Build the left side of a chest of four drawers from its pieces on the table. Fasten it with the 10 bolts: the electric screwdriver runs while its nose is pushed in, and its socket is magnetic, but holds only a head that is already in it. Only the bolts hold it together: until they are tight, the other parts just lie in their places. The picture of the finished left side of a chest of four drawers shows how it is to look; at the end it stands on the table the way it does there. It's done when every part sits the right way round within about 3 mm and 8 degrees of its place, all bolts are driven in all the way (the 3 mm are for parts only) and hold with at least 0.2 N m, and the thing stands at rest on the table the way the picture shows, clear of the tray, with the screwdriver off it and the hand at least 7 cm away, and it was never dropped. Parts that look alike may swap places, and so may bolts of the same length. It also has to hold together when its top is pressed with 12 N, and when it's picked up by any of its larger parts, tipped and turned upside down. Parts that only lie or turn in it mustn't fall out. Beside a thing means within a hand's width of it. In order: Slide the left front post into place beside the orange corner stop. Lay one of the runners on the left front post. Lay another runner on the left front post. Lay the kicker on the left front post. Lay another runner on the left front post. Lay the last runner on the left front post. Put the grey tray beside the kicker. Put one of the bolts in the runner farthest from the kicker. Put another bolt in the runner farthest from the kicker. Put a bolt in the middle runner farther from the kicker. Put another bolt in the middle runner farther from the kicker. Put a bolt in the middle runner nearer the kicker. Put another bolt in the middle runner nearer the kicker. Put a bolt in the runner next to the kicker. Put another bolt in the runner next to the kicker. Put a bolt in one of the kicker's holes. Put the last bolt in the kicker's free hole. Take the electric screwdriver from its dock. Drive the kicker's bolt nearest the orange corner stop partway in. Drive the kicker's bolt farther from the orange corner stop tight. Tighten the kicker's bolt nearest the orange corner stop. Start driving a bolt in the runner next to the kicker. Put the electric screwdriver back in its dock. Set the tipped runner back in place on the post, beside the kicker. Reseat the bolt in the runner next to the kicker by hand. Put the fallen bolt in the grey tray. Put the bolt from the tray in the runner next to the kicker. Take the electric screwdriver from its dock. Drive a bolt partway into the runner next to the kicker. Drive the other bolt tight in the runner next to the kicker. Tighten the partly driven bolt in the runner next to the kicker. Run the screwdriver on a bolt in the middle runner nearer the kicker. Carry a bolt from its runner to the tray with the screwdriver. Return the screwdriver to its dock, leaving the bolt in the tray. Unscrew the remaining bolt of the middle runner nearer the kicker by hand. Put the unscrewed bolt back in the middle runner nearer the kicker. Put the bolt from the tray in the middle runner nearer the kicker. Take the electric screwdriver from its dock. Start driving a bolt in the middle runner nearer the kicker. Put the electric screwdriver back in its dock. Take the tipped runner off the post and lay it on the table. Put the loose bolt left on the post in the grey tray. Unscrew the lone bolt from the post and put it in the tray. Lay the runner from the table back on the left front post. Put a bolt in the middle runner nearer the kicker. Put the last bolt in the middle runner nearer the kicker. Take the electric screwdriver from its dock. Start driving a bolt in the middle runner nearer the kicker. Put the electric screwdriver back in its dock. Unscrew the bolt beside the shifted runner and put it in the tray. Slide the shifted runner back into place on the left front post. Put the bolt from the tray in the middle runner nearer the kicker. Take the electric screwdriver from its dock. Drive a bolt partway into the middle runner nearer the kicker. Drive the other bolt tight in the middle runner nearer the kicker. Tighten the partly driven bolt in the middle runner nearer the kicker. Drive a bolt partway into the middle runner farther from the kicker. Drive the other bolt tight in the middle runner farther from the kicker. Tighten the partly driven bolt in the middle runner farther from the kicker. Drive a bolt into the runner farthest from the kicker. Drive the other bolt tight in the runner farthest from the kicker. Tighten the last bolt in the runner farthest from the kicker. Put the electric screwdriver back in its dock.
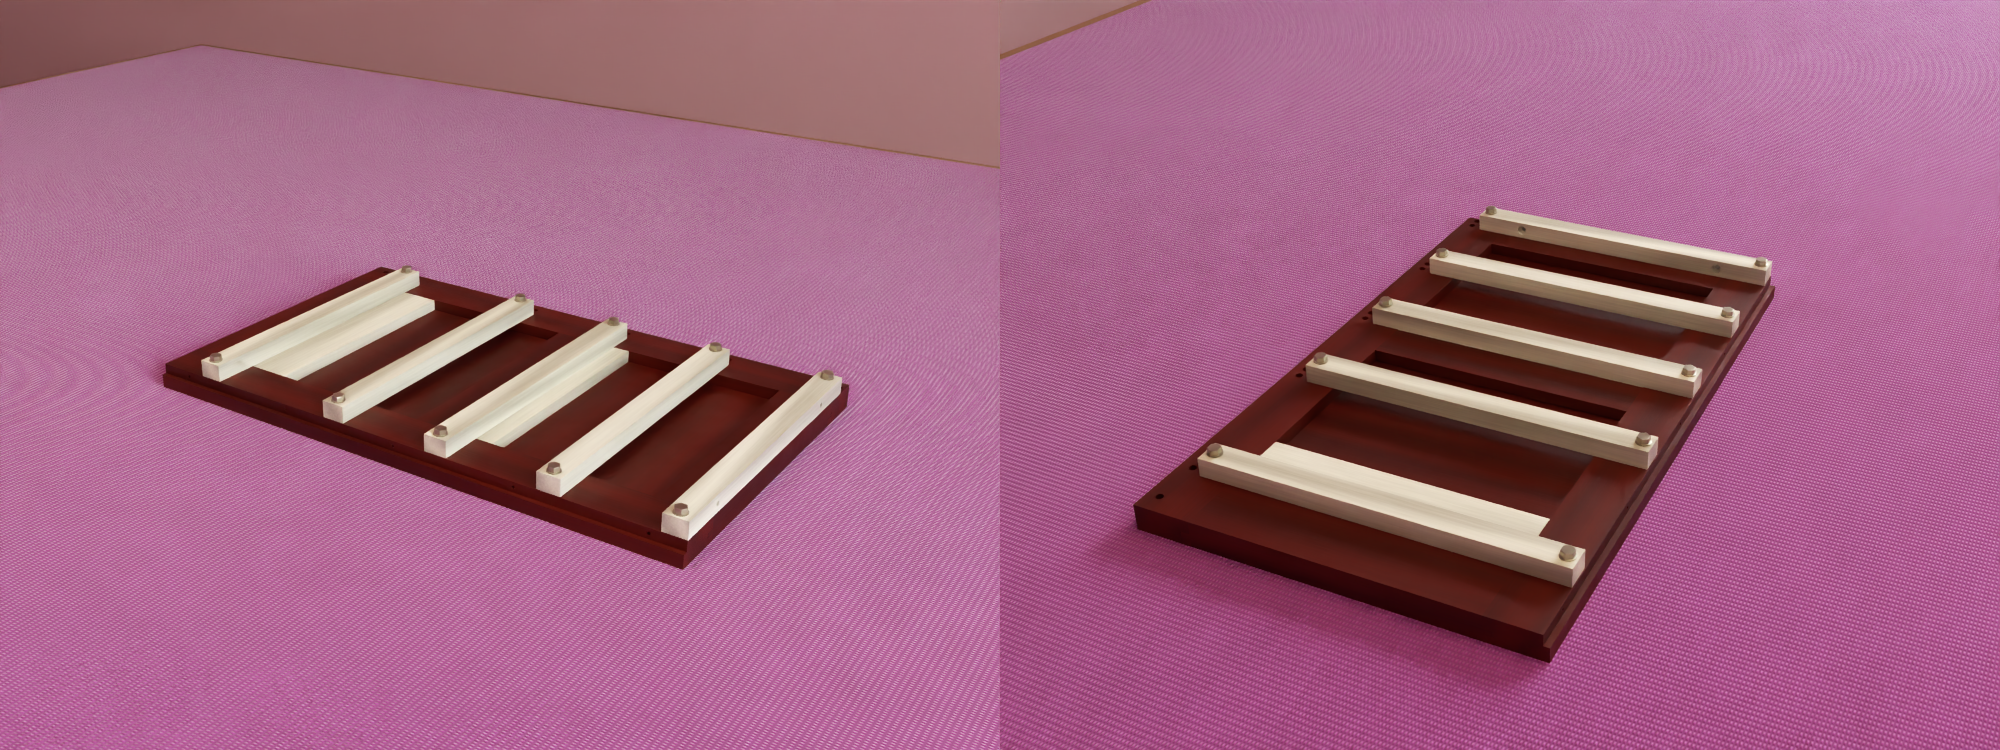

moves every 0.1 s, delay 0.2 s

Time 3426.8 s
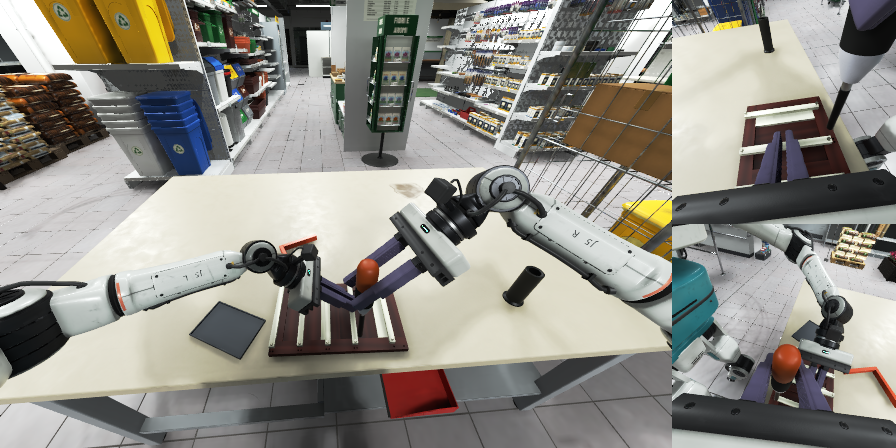C538 R509584308426564480475501597036e615566279 L512622330573568503506498400008e404566282 E496538

R533502501 L543502502
R521505501 L535507502e529501511
R509508501 L522509501
R502506500 L510511500
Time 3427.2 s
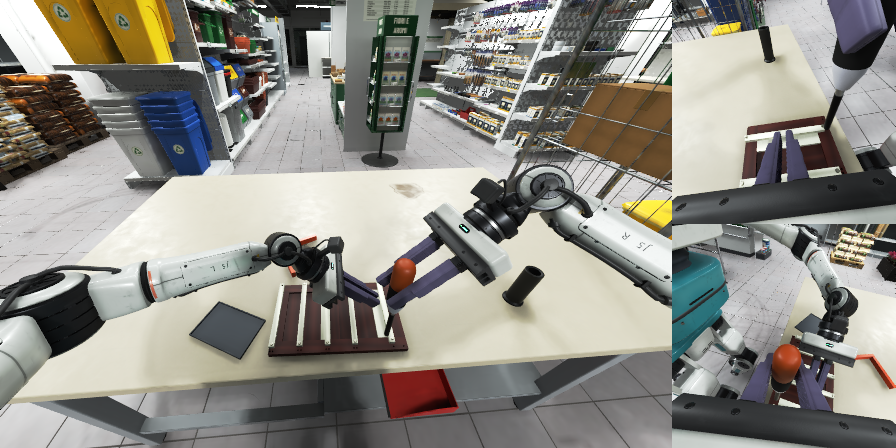C538 R524585308426564480475501597036e623563270 L527620331573568502505498400008e415565288 E496538

R501503500 L503511500
R501502500 L500508500
L500504500
L500502500
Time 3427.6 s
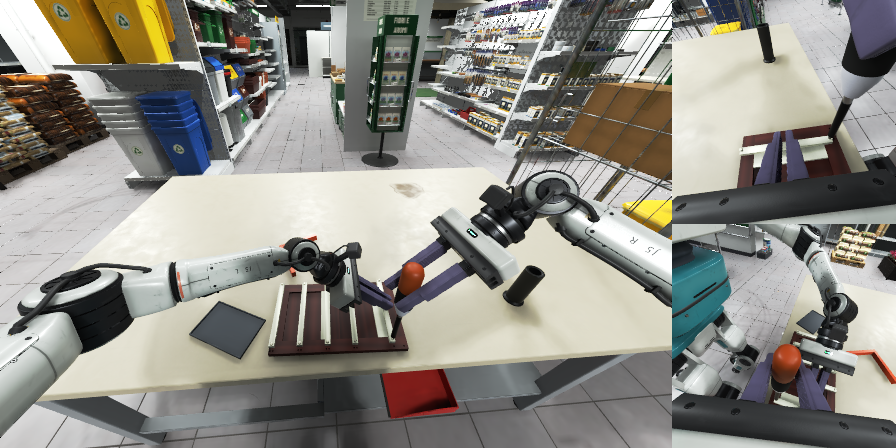C538 R526587309426564480475501597036e624563268 L533624331573568503505498400008e421567290 E496538

L500502500
hold
L500502499
hold
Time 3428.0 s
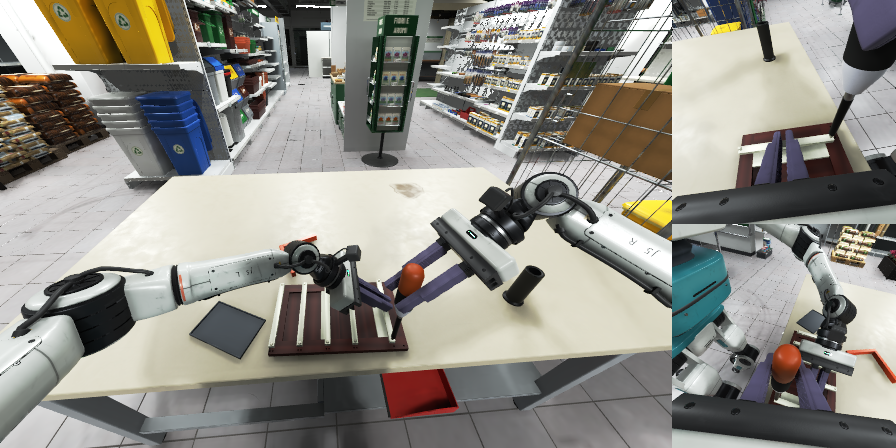C538 R526588309426564480475501597036e624563268 L533625332574568503506498400008e421567290 E496538

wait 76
R500500500
R500501500
R500501500
R500501500
hold
